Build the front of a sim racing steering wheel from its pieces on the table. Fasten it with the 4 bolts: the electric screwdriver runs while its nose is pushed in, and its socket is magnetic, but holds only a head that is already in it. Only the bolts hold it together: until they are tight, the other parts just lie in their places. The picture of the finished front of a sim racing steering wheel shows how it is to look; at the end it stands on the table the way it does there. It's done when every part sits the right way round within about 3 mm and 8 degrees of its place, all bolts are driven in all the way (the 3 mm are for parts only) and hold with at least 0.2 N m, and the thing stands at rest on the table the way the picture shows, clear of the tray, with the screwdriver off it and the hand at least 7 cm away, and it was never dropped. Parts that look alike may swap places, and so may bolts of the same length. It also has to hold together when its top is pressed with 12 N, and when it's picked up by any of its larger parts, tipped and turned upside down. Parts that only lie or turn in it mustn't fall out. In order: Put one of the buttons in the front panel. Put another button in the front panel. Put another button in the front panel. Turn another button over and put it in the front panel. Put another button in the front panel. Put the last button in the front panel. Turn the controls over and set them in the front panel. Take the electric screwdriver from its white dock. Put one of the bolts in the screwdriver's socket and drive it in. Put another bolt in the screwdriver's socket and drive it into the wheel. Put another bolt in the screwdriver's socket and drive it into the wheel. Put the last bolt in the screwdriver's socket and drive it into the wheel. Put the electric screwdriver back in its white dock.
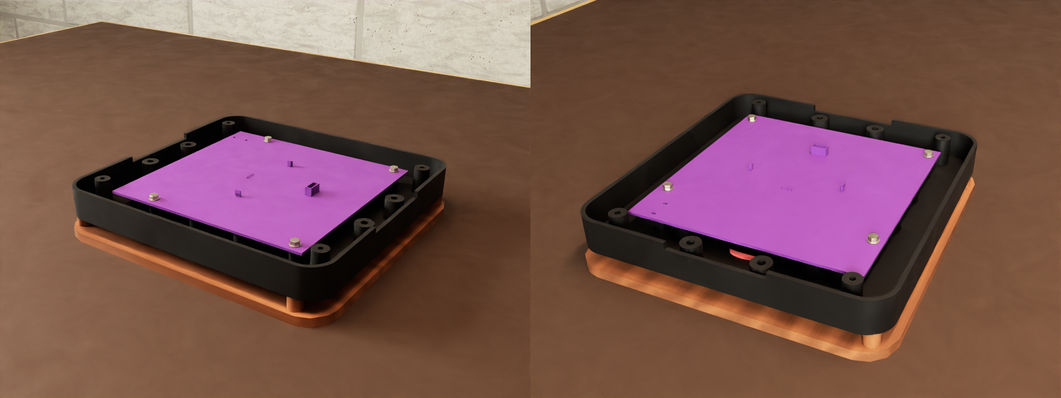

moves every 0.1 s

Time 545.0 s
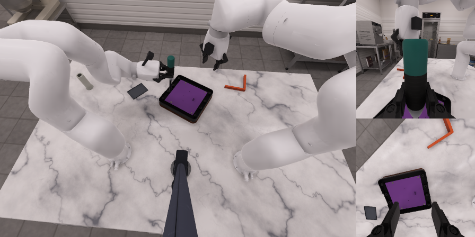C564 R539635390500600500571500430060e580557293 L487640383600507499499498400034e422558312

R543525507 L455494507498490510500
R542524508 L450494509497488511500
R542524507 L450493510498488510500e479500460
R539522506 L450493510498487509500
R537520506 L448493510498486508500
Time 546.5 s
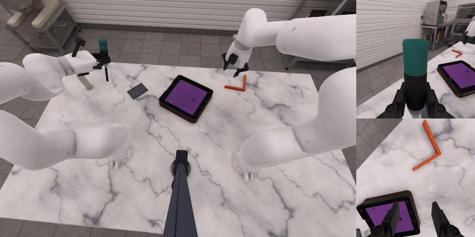C564 R568651395500600500571500430060e583557294 L406629397564533569572503431034e411562271

L447493511505484498500
L447493510506484498500
L447493509507485497500
L449492508507486496500
L448491509508486495500
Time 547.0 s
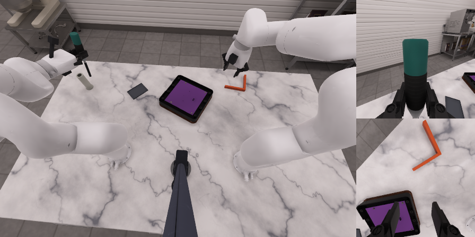C564 R568651395500600500571500430060e583557294 L378625402544521587589505454034e410560277

L448492509509487494500
L450495508509488494500
L453496507509489494500
L461501506508491495500
L471508504507493496500
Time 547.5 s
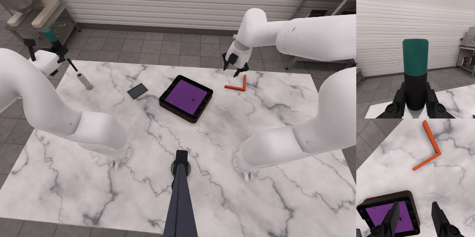C564 R568651395500600500571500430060e583557294 L354624405528504596596501472034e408558298

L481517502505495497500
L489525501
L496531501
L500533501
L500531500
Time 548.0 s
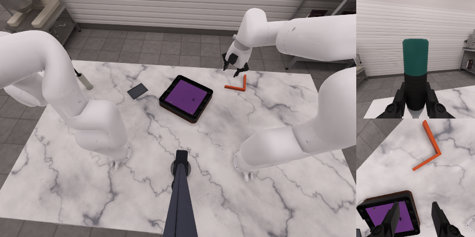C564 R568651395500600500571500430060e583557294 L350638406525500597597500475034e408563323

L500532499
L502531499
L502529499
L502527500
L501523500e492517521
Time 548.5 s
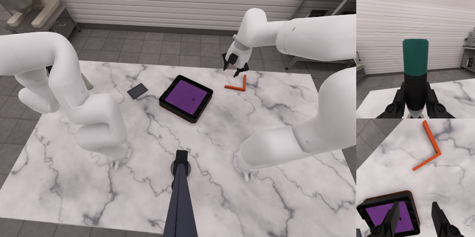C564 R568651395500600500571500430060e583557294 L350654406525500597597500475034e403572338

L499518500
L501515500
L500510500
L500508500
L501507500
